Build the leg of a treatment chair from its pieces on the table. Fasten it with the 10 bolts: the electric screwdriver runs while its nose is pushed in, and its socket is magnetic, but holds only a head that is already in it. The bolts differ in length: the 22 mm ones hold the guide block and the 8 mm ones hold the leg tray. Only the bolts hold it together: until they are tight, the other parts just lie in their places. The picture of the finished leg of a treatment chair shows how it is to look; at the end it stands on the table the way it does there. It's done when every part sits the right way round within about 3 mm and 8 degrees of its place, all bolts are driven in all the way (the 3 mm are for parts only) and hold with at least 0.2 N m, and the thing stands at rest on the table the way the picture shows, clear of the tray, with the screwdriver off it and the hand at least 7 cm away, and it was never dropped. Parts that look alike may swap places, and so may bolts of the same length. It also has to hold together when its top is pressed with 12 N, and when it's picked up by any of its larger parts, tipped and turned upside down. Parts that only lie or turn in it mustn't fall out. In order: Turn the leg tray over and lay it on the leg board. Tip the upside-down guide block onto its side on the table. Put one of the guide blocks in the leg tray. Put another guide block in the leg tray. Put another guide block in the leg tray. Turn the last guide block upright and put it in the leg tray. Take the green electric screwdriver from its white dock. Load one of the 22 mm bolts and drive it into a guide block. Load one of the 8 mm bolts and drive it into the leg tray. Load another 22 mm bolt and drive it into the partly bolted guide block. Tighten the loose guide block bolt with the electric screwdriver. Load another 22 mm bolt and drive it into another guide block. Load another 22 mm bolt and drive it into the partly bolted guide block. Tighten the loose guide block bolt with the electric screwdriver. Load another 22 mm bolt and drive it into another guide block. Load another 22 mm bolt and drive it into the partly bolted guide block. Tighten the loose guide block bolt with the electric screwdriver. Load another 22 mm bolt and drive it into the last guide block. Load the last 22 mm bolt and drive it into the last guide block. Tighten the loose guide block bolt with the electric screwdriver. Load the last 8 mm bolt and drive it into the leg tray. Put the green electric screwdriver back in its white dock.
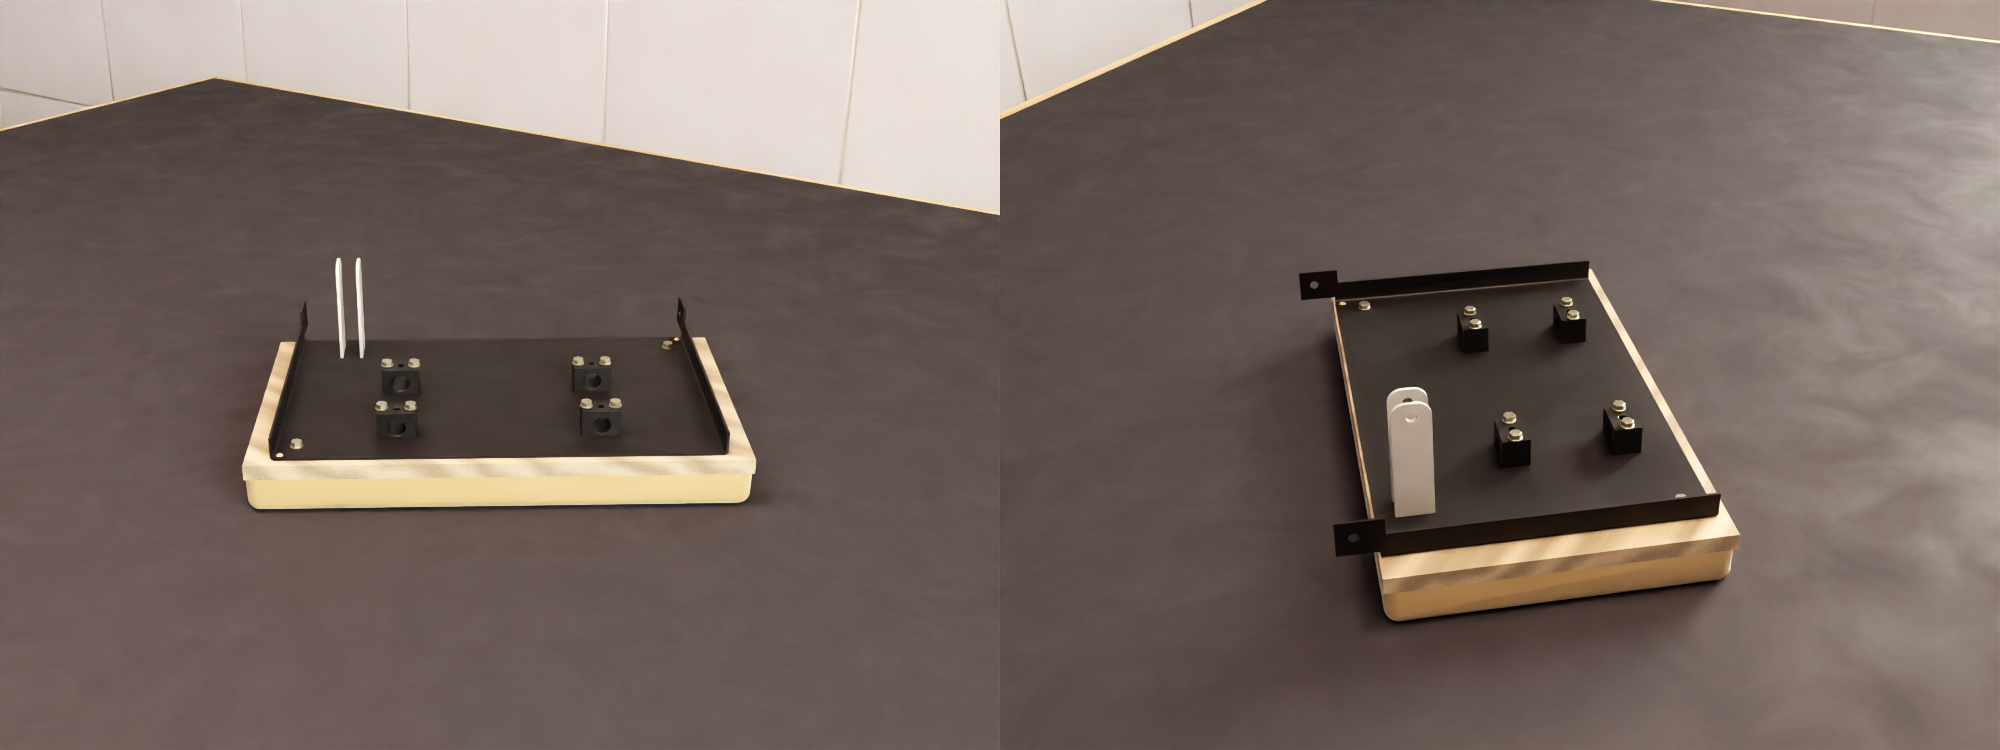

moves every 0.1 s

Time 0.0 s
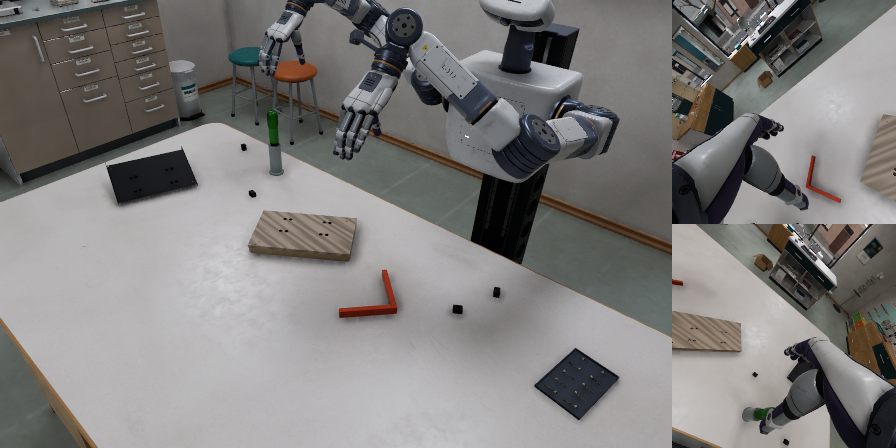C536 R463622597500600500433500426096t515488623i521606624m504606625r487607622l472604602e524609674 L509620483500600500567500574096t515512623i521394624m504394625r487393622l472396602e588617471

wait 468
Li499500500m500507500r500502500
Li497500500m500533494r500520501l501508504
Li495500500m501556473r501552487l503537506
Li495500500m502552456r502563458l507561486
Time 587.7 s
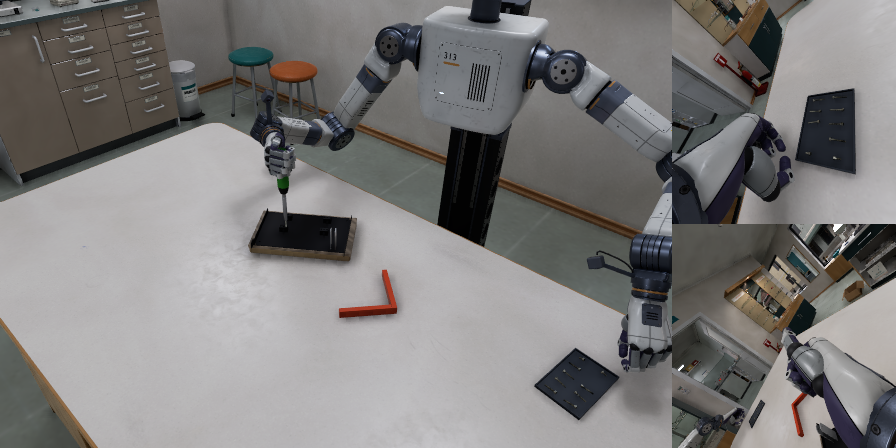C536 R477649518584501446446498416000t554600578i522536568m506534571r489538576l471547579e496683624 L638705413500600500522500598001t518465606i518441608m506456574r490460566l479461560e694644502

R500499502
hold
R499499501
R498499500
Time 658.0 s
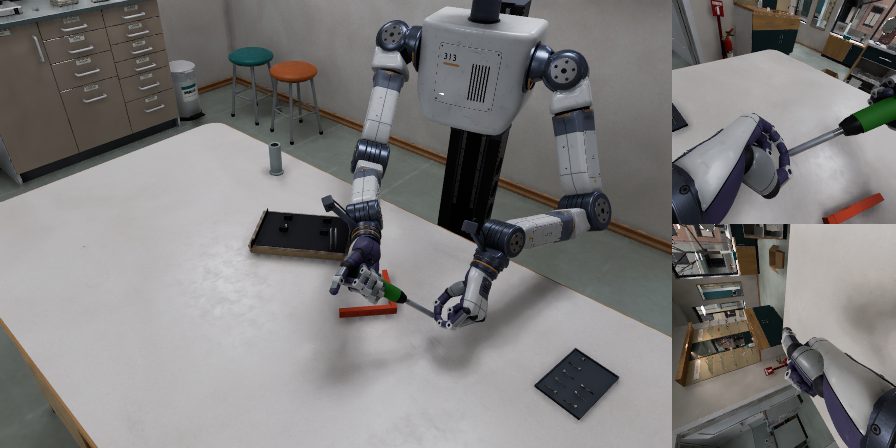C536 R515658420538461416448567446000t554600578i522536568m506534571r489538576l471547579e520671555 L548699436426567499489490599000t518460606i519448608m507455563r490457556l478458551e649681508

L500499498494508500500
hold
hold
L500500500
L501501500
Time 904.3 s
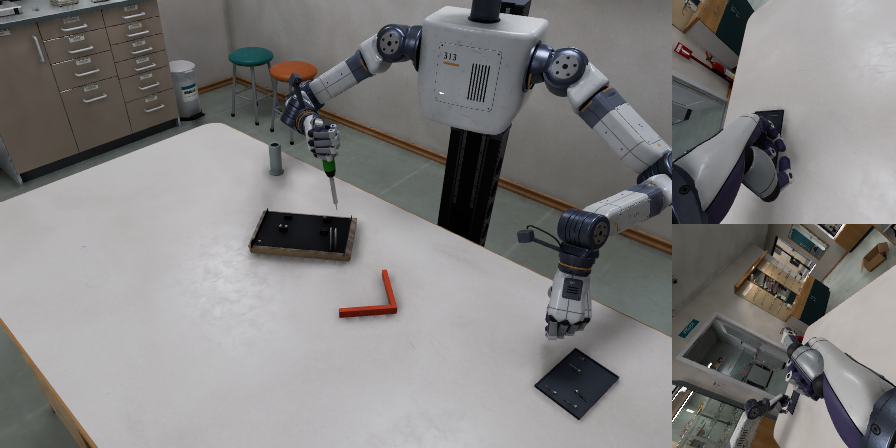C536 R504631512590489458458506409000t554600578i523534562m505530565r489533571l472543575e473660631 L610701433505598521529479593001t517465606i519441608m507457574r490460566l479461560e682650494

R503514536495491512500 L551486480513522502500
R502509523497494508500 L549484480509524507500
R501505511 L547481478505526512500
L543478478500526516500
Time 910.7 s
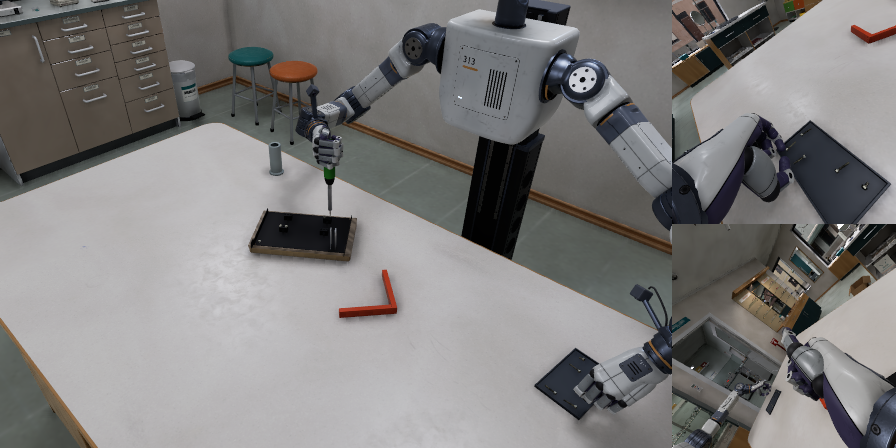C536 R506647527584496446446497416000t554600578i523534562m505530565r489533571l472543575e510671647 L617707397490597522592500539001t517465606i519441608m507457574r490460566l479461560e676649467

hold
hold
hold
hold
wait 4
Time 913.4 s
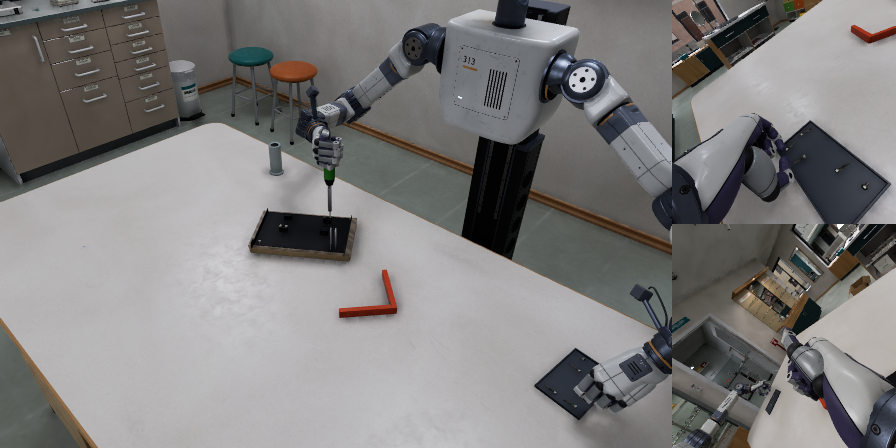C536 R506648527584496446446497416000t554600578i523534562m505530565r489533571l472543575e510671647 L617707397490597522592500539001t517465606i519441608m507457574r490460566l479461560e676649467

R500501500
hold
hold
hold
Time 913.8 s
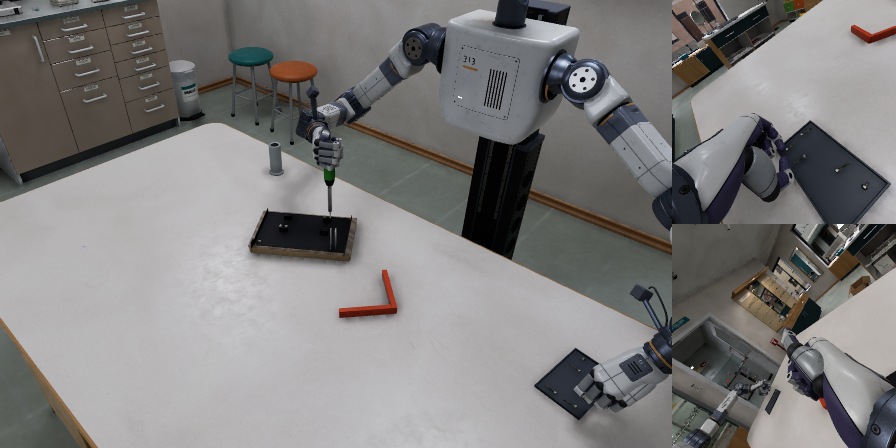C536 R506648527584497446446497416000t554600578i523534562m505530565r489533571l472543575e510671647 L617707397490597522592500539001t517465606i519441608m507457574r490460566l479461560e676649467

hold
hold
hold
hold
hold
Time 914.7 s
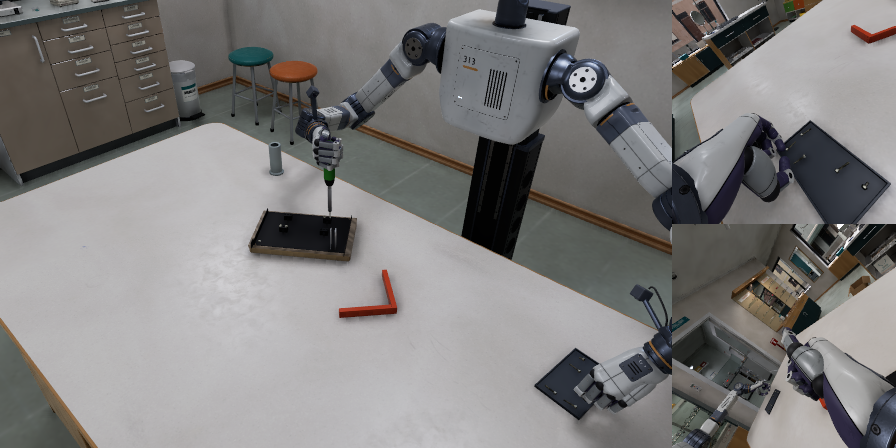C536 R506648527584497446446497416000t554600578i523534562m505530565r489533571l472543575e513675644 L617707397490597522592500539001t517465606i519441608m507457574r490460566l479461560e676649467

hold
hold
hold
hold
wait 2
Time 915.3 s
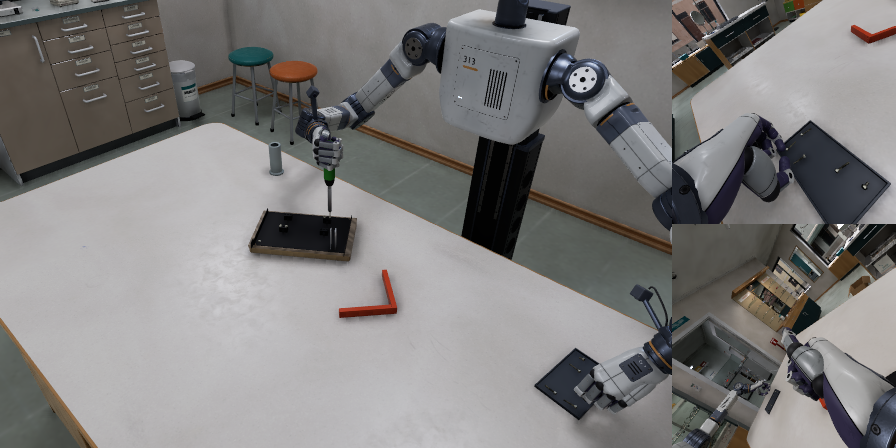C536 R506648527584497446446497416000t554600578i523534562m505530565r489533571l472543575e513675644 L617707397490597522592500539001t517465606i519441608m507457574r490460566l479461560e676649467

hold
R500500499499500499500
hold
R501499500
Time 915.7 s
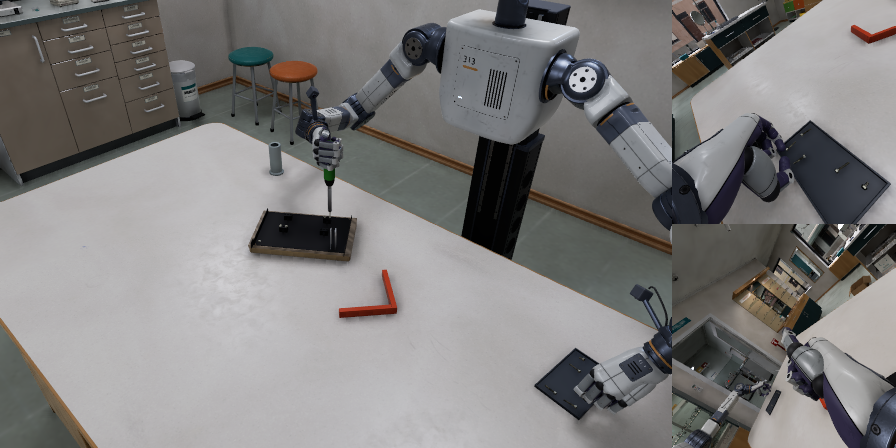C536 R506648527584496446446497416000t554600578i523534562m505530565r489533571l472543575e513675644 L617707397490597522592500539001t517465606i519441608m507457574r490460566l479461560e676649467

hold
R500500502
R499499501
R498499500
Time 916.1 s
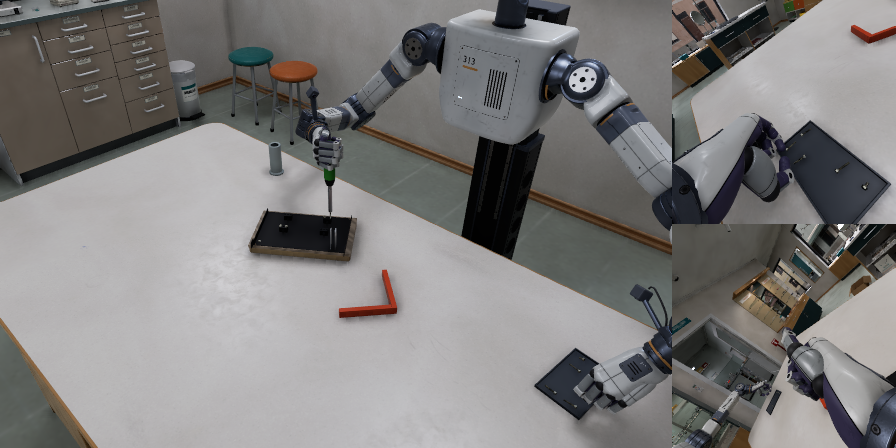C536 R506648527584495446446497416000t554600578i523534562m505530565r489533571l472543575e514675644 L617707397490597522592500539001t517465606i519441608m507457574r490460566l479461560e676649467

R498500498
R499500498
R501500498
R502499500
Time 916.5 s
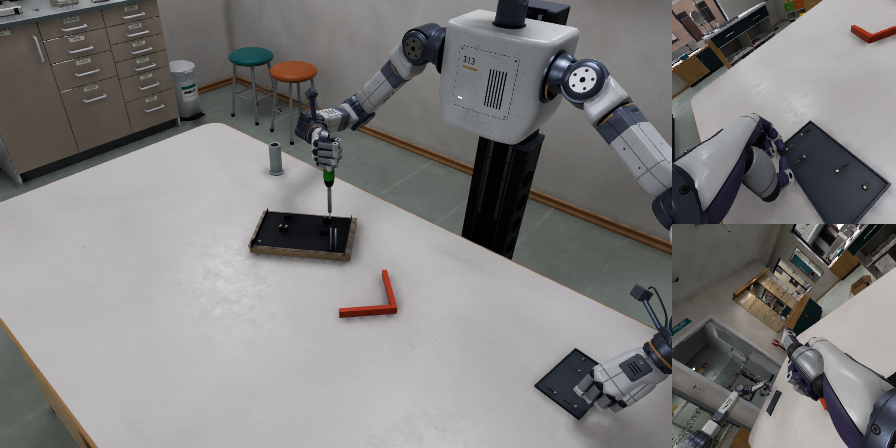C536 R505648526584495446446497416000t554600578i523534562m505530565r489533571l472543575e514676643 L617707397490597522592500539001t517465606i519441608m507457574r490460566l479461560e676649467

hold
R501500501
R500500501
hold
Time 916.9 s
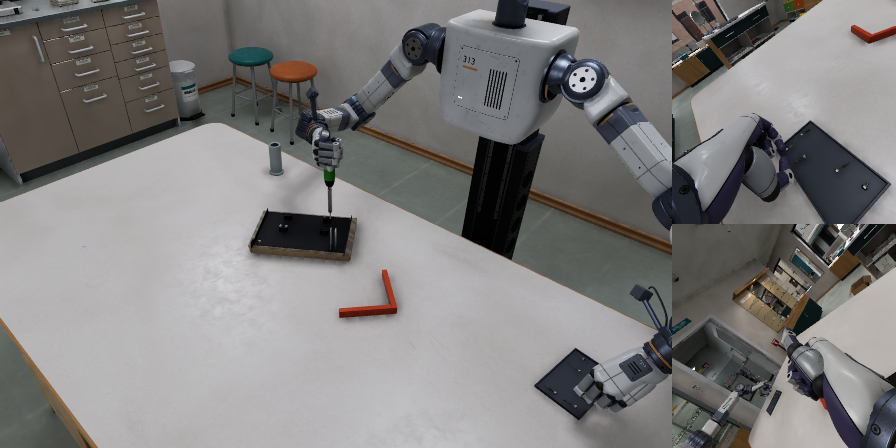C536 R506648526584495446446497416000t554600578i523534562m505530565r489533571l472543575e514676644 L617707397490597522592500539001t517465606i519441608m507457574r490460566l479461560e676649467

hold
hold
hold
Re511512490
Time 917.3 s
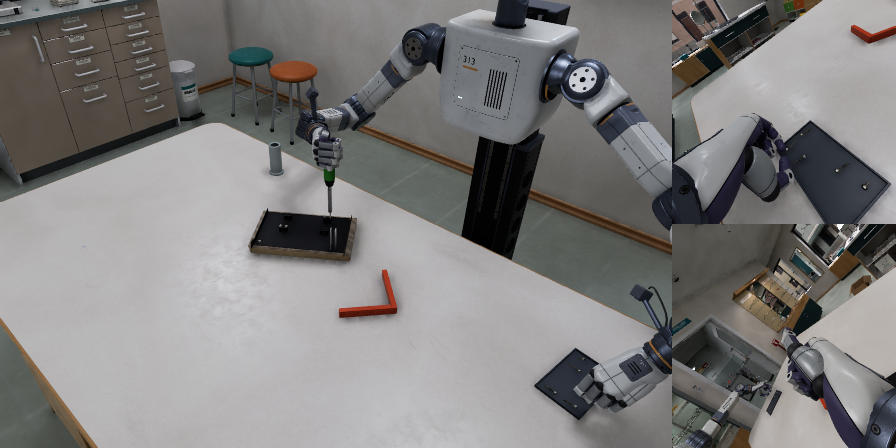C536 R506648526584495446446497416000t554600578i523534562m505530565r489533571l472543575e514676644 L617707397490597522592500539001t517465606i519441608m507457574r490460566l479461560e676649467

hold
hold
hold
hold
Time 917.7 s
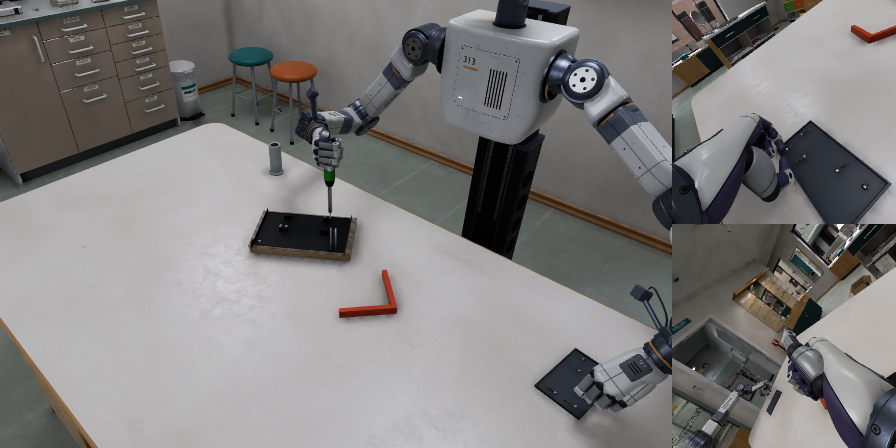C536 R506648526584495446446497416000t554600578i523534562m505530565r489533571l472543575e517679641 L617707397490597522592500539001t517465606i519441608m507457574r490460566l479461560e676649467

hold
hold
hold
hold
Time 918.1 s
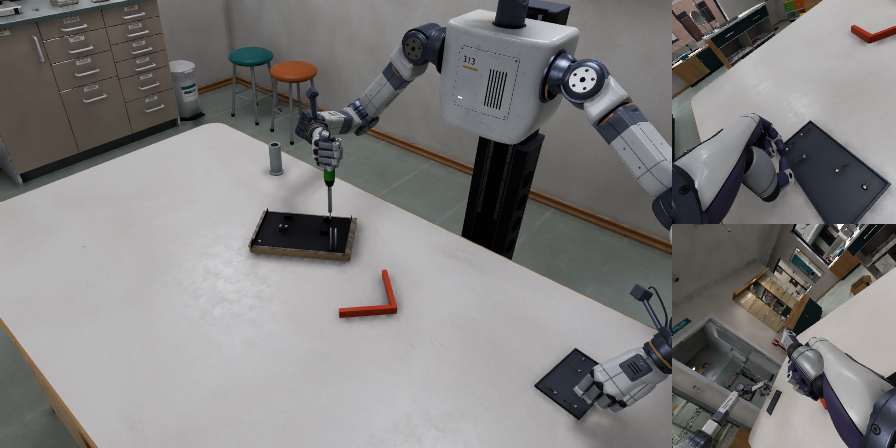C536 R506648526584495446446497416000t554600578i523534562m505530565r489533571l472543575e517679641 L617707397490597522592500539001t517465606i519441608m507457574r490460566l479461560e676649467

hold
R500500500
R500502500
R501504501
R501505501
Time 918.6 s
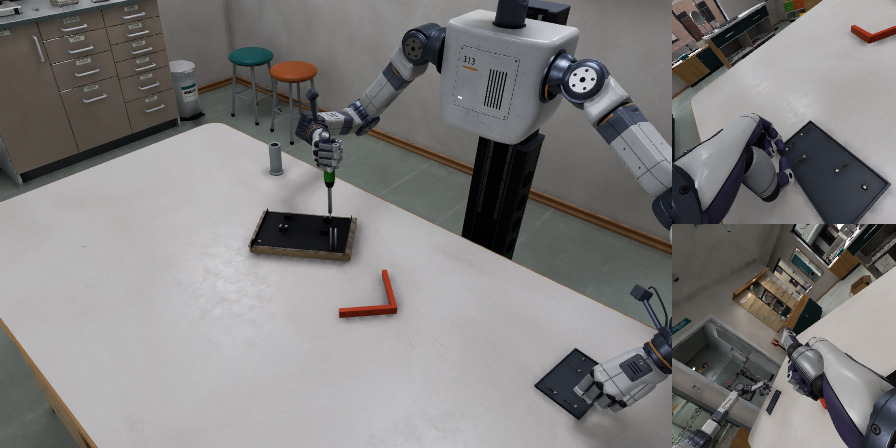C536 R506649527584495446446497416000t554600578i523534562m505530565r489533571l472543575e517679641 L617707397490597522592500539001t517465606i519441608m507457574r490460566l479461560e676649467

R500505501
R500504500
R500504500
hold
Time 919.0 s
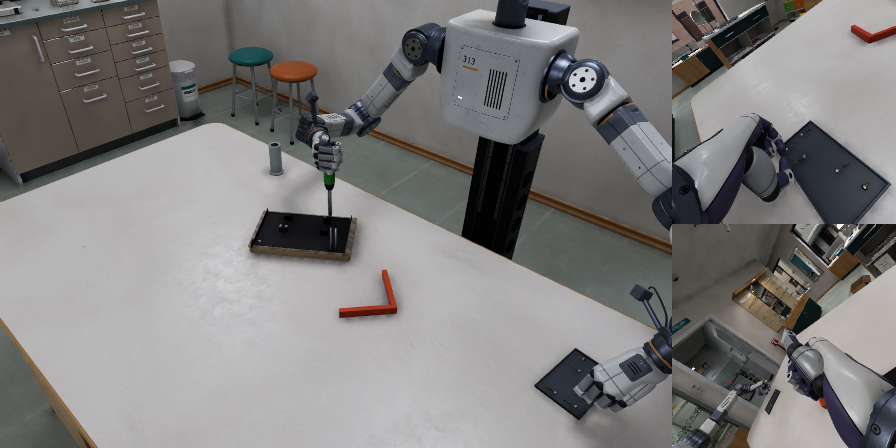C536 R505651527584495446446497416000t554600578i523534562m505530565r489533571l472543575e518680641 L617707397490597522592500539001t517465606i519441608m507457574r490460566l479461560e676649467

hold
hold
hold
hold
hold
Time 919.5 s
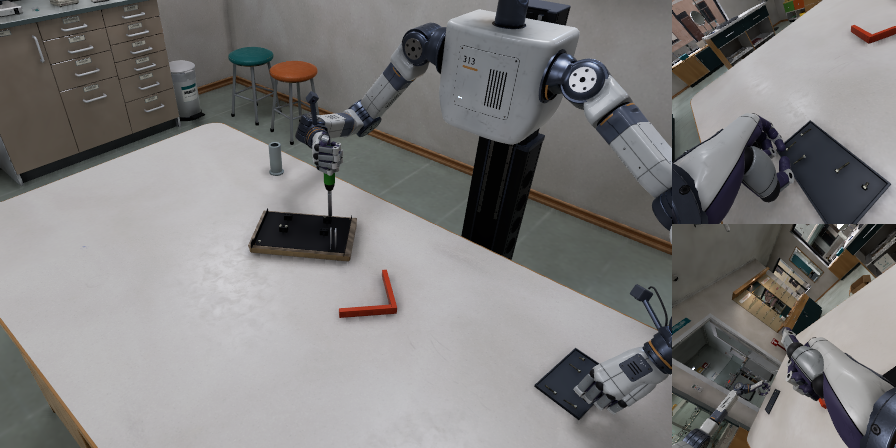C536 R506651527584495446446497416000t554600578i523534562m505530565r489533571l472543575e518680641 L617707397490597522592500539001t517465606i519441608m507457574r490460566l479461560e676649467

hold
hold
hold
hold
hold
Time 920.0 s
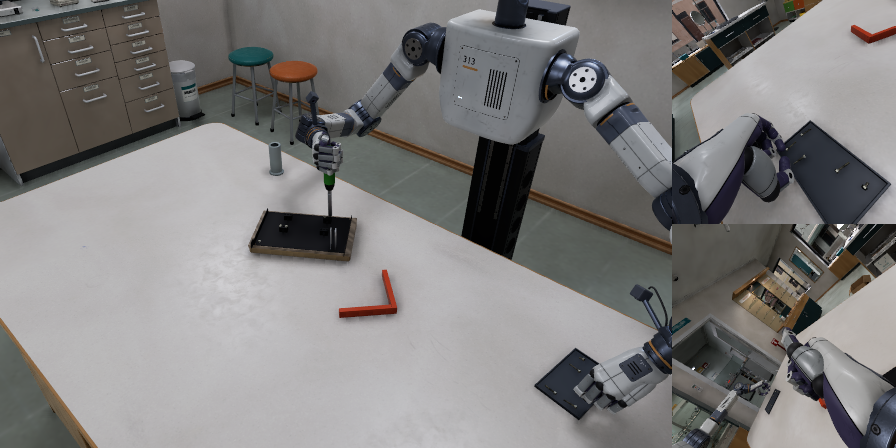C536 R506651527584495446446497416000t554600578i523534562m505530565r489533571l472543575e518680641 L617707397490597522592500539001t517465606i519441608m507457574r490460566l479461560e676649467

hold
hold
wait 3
R501500501
R501500501500500501500
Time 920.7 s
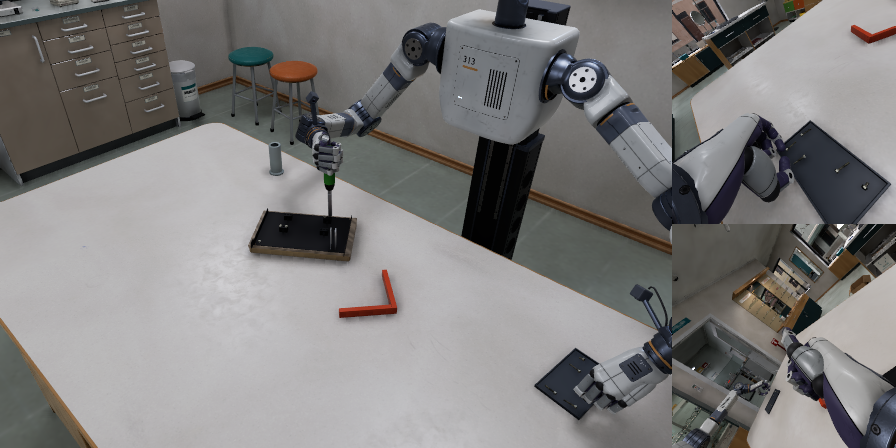C536 R506652527584495446446497416000t554600578i523534562m505530565r489533571l472543575e518680641 L617707397490597522592500539001t517465606i519441608m507457574r490460566l479461560e676649467

R501500501
R501500500
R501500500
R502500501
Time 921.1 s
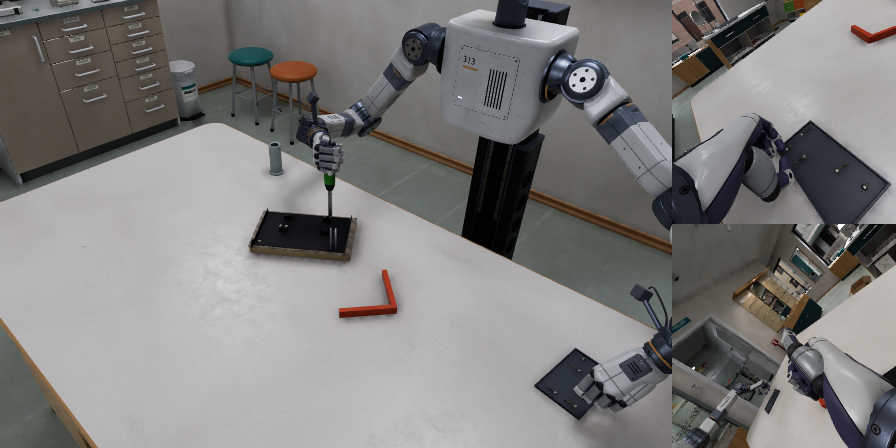C536 R506652527584495446446496416000t554600578i523534562m505530565r489533571l472543575e519680641 L617707397490597522592500539001t517465606i519441608m507457574r490460566l479461560e676649467

hold
R500500502
R499500501
R498501500
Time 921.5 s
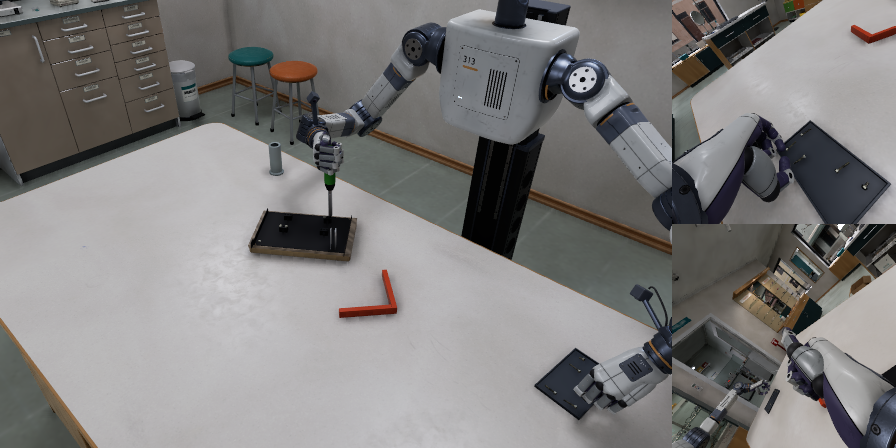C536 R506652527584496446446496416000t554600578i523534562m505530565r489533571l472543575e519680642 L617707397490597522592500539001t517465606i519441608m507457574r490460566l479461560e676649467

hold
R499501498
R500500498
R501500499
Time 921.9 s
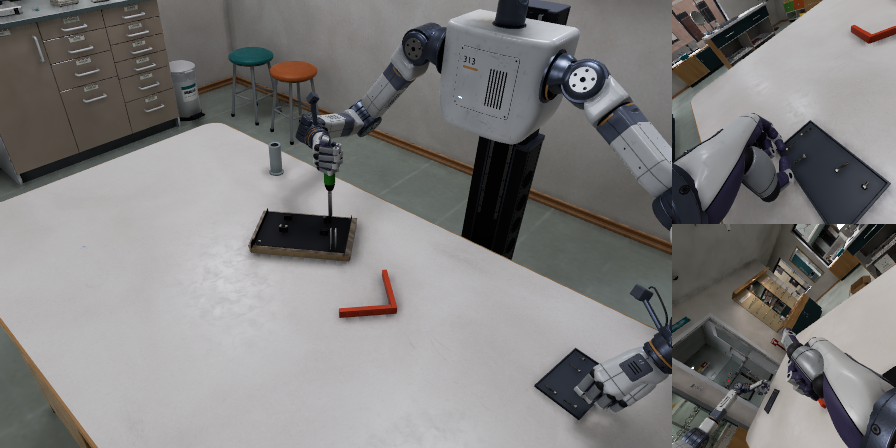C536 R506652527584496446446497416000t554600578i523534562m505530565r489533571l472542575e519680641 L617707397490597522592500539001t517465606i519441608m507457574r490460566l479461560e676649467

hold
R501500501
hold
R500499501
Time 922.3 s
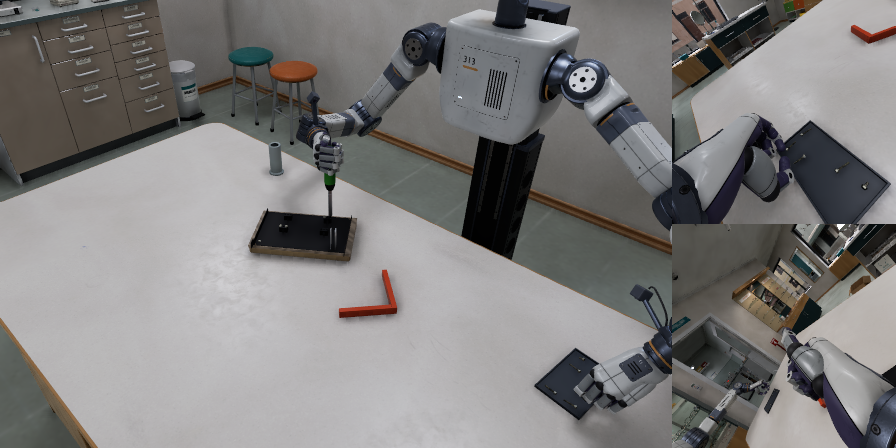C536 R506652527584496446446497416000t554600578i523534562m505530565r489533571l472543575e519680642 L617707397490597522592500539001t517465606i519441608m507457574r490460566l479461560e676649467

hold
hold
hold
hold
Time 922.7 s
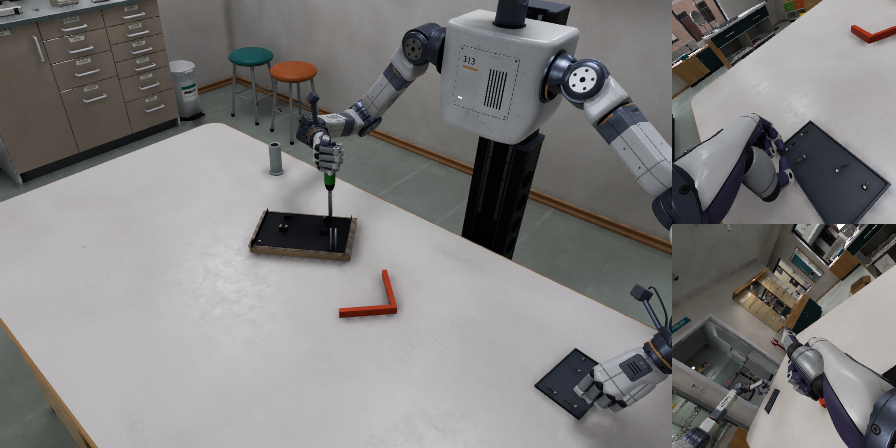C536 R506652527584496446446497416000t554600578i523534562m505530565r489533571l472543575e519680642 L617707397490597522592500539001t517465606i519441608m507457574r490460566l479461560e676649467

hold
Re510510490
hold
hold
